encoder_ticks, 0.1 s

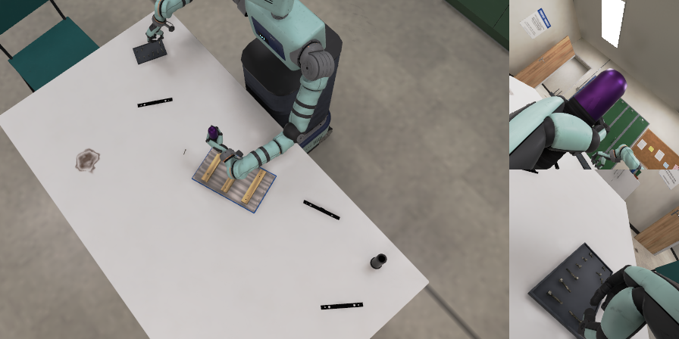R joints -10 52 18 110 66 -82 49, 378 -516 34, -10 3 -99, 92 -37 -10, 1, tips 15 29 91, 15 49 92, 5 36 62. L joints 38 18 -1 72 156 -103 39, 488 102 218, -65 -73 21, -76 62 -19, 0, tips 31 -52 87, 16 -28 65, 5 -27 63. Torso joints 219. Base. Camera 833 875 1909, -19 -29 -94, -76 65 -5
1938,2640,2256,3296,2797,1111,2606,1,15,29,91,15,49,92,5,36,62,2475,2254,2040,2863,3821,878,2492,0,31,-52,87,16,-28,65,5,-27,63,219,0,0,2048

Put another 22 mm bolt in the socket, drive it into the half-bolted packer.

1926,2642,2270,3276,2807,1115,2607,0,15,29,91,15,49,92,5,36,62,2476,2256,2039,2865,3819,879,2492,0,28,-63,80,18,-38,41,5,-36,45,219,0,0,2048
